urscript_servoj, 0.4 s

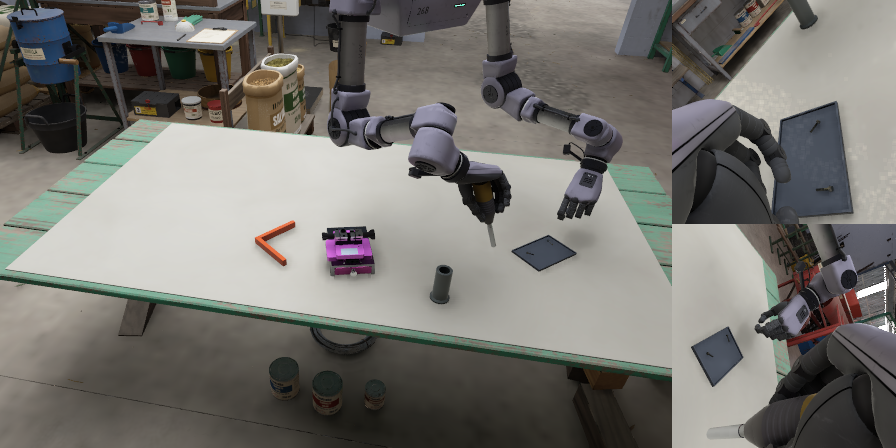R joints -1 6 118 55 -89 -92, 438 -142 238, 46 22 -86, -16 97 17, 26, tips 15 22 124, 22 64 125, 5 62 126, -12 56 122, -30 57 109. L joints 5 7 87 42 -80 -72, 432 222 81, -2 1 -100, -36 93 1, 8, tips 15 -30 109, 22 -63 110, 5 -43 74, -11 -40 66, -27 -38 60. Torso joints 605. Base. Camera 986 -924 827, -67 46 -58, 56 83 1
servoj([-0.0093, 0.0988, 2.0512, 0.9572, -1.5602, -1.6039]) # right
rq_move(187) # right
set_thumb([0.015, 0.022, 0.124]) # right
set_index([0.022, 0.064, 0.125]) # right
set_middle([0.005, 0.062, 0.126]) # right
set_ring([-0.012, 0.056, 0.122]) # right
set_little([-0.030, 0.057, 0.109]) # right
servoj([0.0919, 0.1253, 1.5174, 0.7254, -1.4027, -1.2493]) # left
rq_move(232) # left
set_thumb([0.015, -0.030, 0.109]) # left
set_index([0.022, -0.063, 0.110]) # left
set_middle([0.005, -0.043, 0.074]) # left
set_ring([-0.011, -0.040, 0.066]) # left
set_little([-0.027, -0.038, 0.060]) # left
set_torso([0.605])
set_base([0.000, 0.000, 0.0000])

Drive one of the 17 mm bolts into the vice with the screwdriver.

servoj([-0.0076, 0.0998, 2.0525, 0.9574, -1.5619, -1.5996]) # right
rq_move(226) # right
set_thumb([0.020, 0.061, 0.109]) # right
set_index([0.020, 0.036, 0.113]) # right
set_middle([0.005, 0.051, 0.122]) # right
set_ring([-0.012, 0.055, 0.122]) # right
servoj([0.0909, 0.0805, 1.4643, 0.6823, -1.3240, -1.2468]) # left
rq_move(240) # left
set_thumb([0.016, -0.031, 0.106]) # left
set_index([0.022, -0.053, 0.107]) # left
set_middle([0.005, -0.043, 0.073]) # left
set_ring([-0.011, -0.040, 0.065]) # left
set_little([-0.027, -0.038, 0.059]) # left
set_base([0.000, 0.000, -0.0001])
